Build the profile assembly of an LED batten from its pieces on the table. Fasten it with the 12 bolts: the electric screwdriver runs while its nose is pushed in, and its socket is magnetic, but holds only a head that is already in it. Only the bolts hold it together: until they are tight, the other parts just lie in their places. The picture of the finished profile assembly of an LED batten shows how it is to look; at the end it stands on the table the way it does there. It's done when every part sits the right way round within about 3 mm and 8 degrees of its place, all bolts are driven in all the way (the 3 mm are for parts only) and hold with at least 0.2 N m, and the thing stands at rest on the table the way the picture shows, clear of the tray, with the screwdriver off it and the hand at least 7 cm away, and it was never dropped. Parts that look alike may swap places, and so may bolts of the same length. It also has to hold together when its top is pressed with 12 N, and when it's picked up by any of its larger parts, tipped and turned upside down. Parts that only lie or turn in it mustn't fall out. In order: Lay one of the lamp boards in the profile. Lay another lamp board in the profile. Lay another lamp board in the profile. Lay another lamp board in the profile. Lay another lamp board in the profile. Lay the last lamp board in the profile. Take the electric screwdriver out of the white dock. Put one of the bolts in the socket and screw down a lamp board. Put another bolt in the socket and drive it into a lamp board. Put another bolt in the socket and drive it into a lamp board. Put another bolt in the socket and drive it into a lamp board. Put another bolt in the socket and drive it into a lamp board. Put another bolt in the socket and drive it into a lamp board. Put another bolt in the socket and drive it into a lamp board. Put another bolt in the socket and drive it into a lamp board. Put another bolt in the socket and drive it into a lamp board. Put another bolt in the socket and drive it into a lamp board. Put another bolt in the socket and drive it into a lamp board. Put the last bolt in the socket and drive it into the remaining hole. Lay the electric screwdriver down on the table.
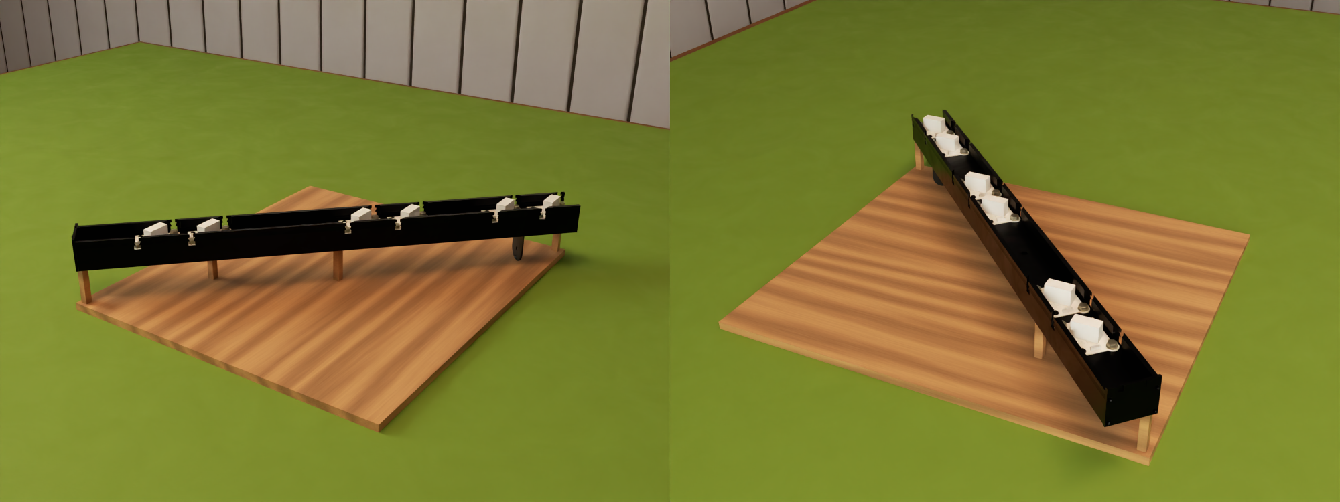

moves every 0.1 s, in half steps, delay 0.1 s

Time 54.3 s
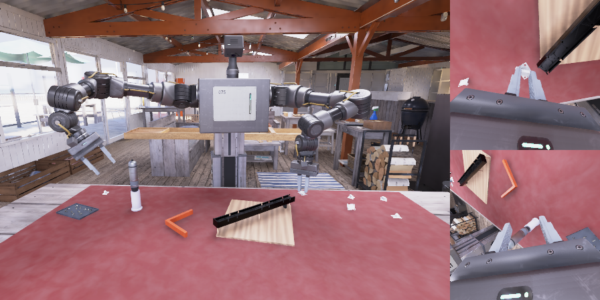C514 R383576476554583514424555465054e362498524 L583611505500600500420500561018e638516514

R422552560538550498496 L484492503500544500500
R426552564540550499500 L484490503500546500500
R430552569541550498496 L484490503500544500500
R441552578543548499500 L484490503500544500500
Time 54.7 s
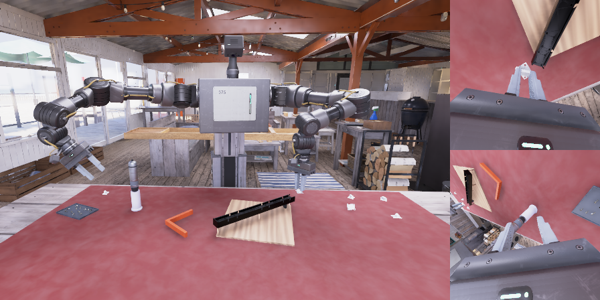C514 R368587489561578515421560509046e361505523 L580609505500600500443500582018e635515511

R452554584544548498496 L483490505500544500500
R467554592545546499500e489540521 L483490505500544500500e482488484
R478556598545546499497 L483490505500544500500e478478482
R489552599545544499500e476534551 L484490503500544500500
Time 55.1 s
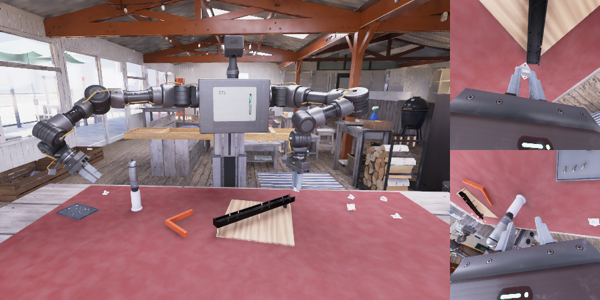C514 R361598506567572517431552551039e360514526 L577607506500600500471500596018e632513508

R494550600545544499496 L484490506501546499500
R495548599545542499500 L484492503500544500500
R496552600547540501496 L488500505500542500500
R496552600550538501500 L490498501500540500500
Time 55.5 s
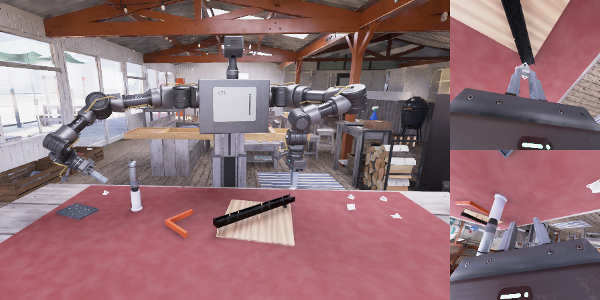C514 R359608526573565519452530582031e356521536 L574605507500600500501500600018e629511506

R498552596547536501500 L490500501500536500500
R497554586542532502500 L489510502500526500500
R495552569534526502500 L490518504500514500500
R497548541520516501500 L496524501500506500500
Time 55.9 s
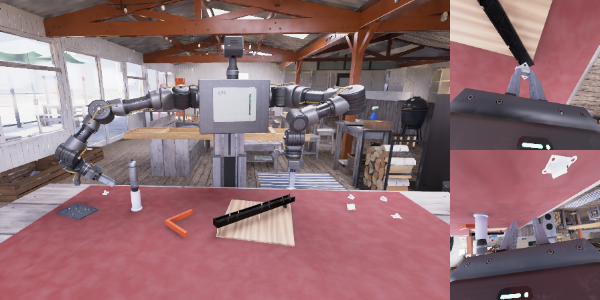C514 R359619544578559520472504596031e355529541 L572607507500600500520500598018e626513504

R499542520508506500503e511542501 L500522500
R501524504 L501514499
R500510500499500501497
hold
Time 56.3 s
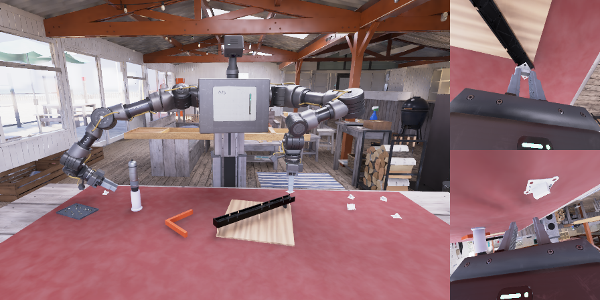C514 R359624546578559520475500597034e357535541 L571610507500600500521500598018e626515504

hold
hold
hold
hold
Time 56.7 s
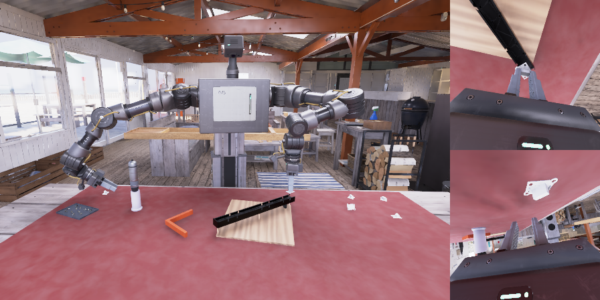C514 R359625546578559520475500597028e357534542 L571610507500600500521500598018e626515504

hold
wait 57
L499504501
L499508501501500501500
L500510503
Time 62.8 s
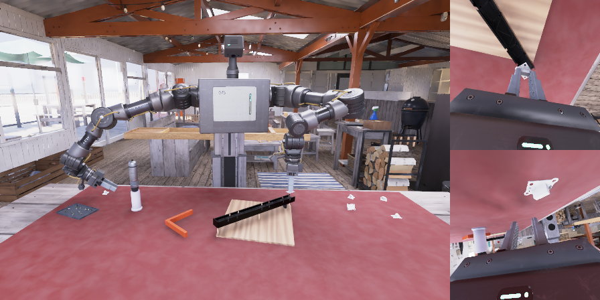C514 R359624546578559520475500597028e357534542 L571611507500600500521500598018e626516505

L500508500
L500510500
L500510500
L500510503
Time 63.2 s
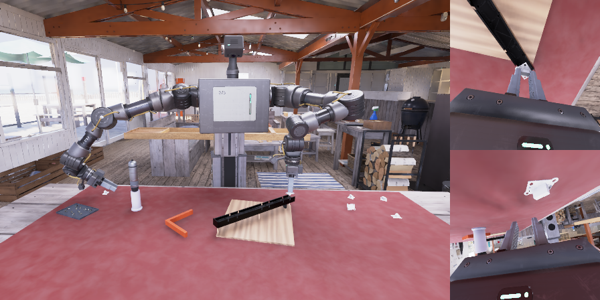C514 R359624546578559520475500597028e357534542 L571613507500600500521500598018e626518505

L500510503
L501510501
L500508500
L501508499
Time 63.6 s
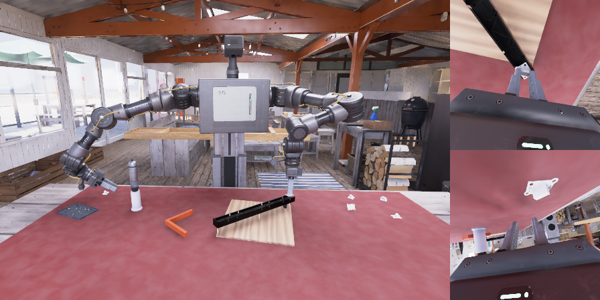C514 R359624546578559520475500597028e357534542 L571614508499600500521500598018e626520505

L500508500
L500508500
L500508500
L501508501
